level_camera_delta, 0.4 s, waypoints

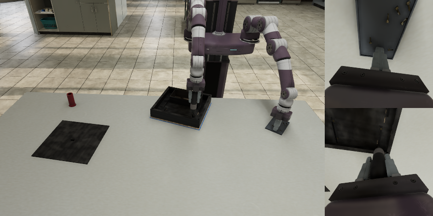R 178 700 1104, 0 100 -1, 100 0 -6, 35. L 657 860 1052, -7 99 -8, 74 0 -67, 0. Base. Camera 877, 0 56 83, 100 0 0

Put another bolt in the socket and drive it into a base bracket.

R500502500499500500490 L500500500 B500501500
